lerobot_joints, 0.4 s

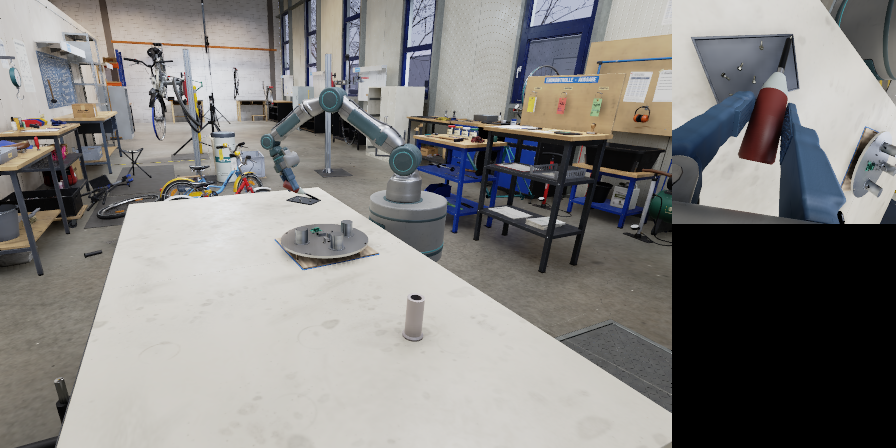R joints 43 48 79 1 84 -56, 419 -357 82, -36 36 -86, -13 89 43, 37. Torso joints 87. Base. Camera 941 1380 530, -37 -87 -33, -92 39 1
{"j1.pos": 43.0, "j2.pos": 48.3, "j3.pos": 78.9, "j4.pos": 1.3, "j5.pos": 83.5, "j6.pos": -55.7, "grip.pos": 41, "t1.pos": 86.8, "forward.pos": 0.0, "left.pos": 0.0, "turn_left.pos": 0.0}

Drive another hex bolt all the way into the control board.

{"j1.pos": 42.9, "j2.pos": 48.1, "j3.pos": 78.5, "j4.pos": 1.5, "j5.pos": 84.1, "j6.pos": -55.6, "grip.pos": 31, "t1.pos": 86.9, "forward.pos": 0.0, "left.pos": -0.1, "turn_left.pos": 0.0}
